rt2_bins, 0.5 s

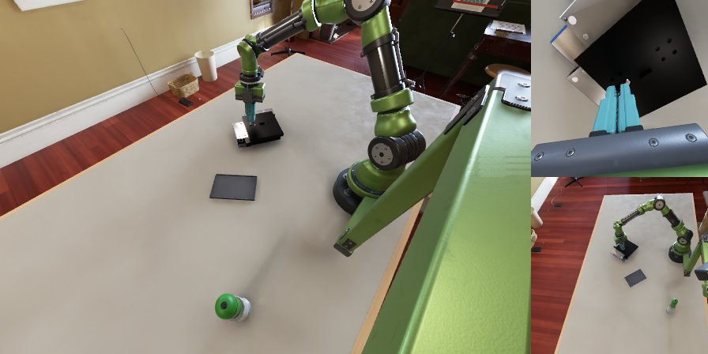R 461 19 95, -5 11 -99, -86 -50 -1, 6. Camera 28 444 537, 38 -45 -81, -76 -65 0

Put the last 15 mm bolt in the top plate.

0 129 125 121 130 131 128 255
